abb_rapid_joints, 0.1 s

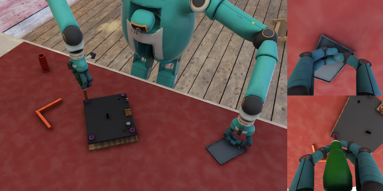R joints 111 44 -106 84 110 -66 -15, 523 -107 170, 2 0 -100, 32 95 1, 19, tips 0 -18 145, 12 19 146, -12 16 146. L joints 37 80 -46 73 -92 68 82, 409 572 12, 0 0 -100, 14 99 0, 0, tips 0 5 128, 12 -3 129, -12 -4 130. Torso joints 475. Base. Camera 1147 494 918, -64 -31 -70, -44 90 1
T_ROB_R: MoveAbsJ [111.1,44.1,-105.6,84.2,109.7,-65.9,-15.3], vmax, fine, tool0;
T_ROB_R: g_MoveTo 18.5;
T_ROB_R: Set_thumb [0.0,-18.0,144.8];
T_ROB_R: Set_index [11.5,19.2,145.6];
T_ROB_R: Set_middle [-11.5,16.0,145.8];
T_ROB_L: MoveAbsJ [36.8,80.0,-45.9,73.4,-91.9,67.9,81.8], vmax, fine, tool0;
T_ROB_L: g_MoveTo 0.0;
T_ROB_L: Set_thumb [0.0,4.8,128.1];
T_ROB_L: Set_index [11.5,-2.6,129.2];
T_ROB_L: Set_middle [-11.5,-4.0,129.6];
Set_torso [474.7];
Set_base [0.0,0.0,0.0];

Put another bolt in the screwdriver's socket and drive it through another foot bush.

T_ROB_R: MoveAbsJ [111.4,44.3,-105.2,84.6,109.7,-66.2,-16.0], vmax, fine, tool0;
T_ROB_R: g_MoveTo 3.6;
T_ROB_R: Set_thumb [0.0,4.0,134.8];
T_ROB_R: Set_index [11.5,-1.9,136.9];
T_ROB_R: Set_middle [-11.5,0.2,139.0];
T_ROB_L: MoveAbsJ [36.9,80.1,-45.9,73.5,-91.9,68.0,81.8], vmax, fine, tool0;
T_ROB_L: Set_thumb [0.0,-1.2,124.0];
T_ROB_L: Set_index [11.5,0.8,127.0];
T_ROB_L: Set_middle [-11.5,1.9,126.5];
Set_base [0.0,0.1,0.0];
